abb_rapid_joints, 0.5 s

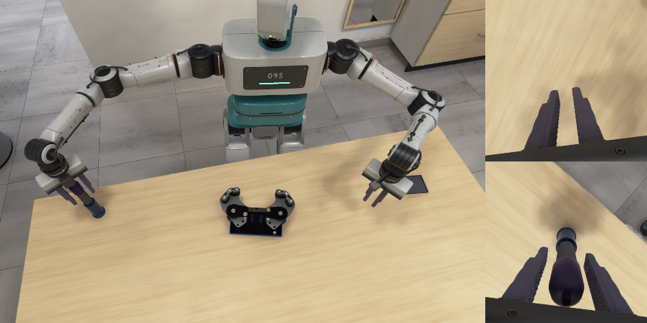R joints 93 77 -90 57 -91 92 -60, 414 -661 148, 0 0 -100, -65 76 0, 55. L joints 72 55 -63 99 81 -103 -4, 473 309 149, 0 0 -100, -71 -71 0, 20. Torso joints 328. Base. Camera 926 -127 1114, -54 1 -84, 4 100 -1
T_ROB_R: MoveAbsJ [92.6,77.2,-90.4,57.3,-90.8,91.9,-60.3], vmax, fine, tool0;
T_ROB_R: g_MoveTo 55.4;
T_ROB_L: MoveAbsJ [71.8,54.7,-62.7,98.7,81.1,-103.4,-4.4], vmax, fine, tool0;
T_ROB_L: g_MoveTo 20.4;
Set_torso [327.9];
Set_base [0.0,0.0,0.0];

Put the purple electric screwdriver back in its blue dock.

T_ROB_R: MoveAbsJ [94.0,77.1,-89.7,57.2,-91.6,93.8,-60.4], vmax, fine, tool0;
T_ROB_R: g_MoveTo 57.5;
Set_base [-0.1,0.1,0.0];
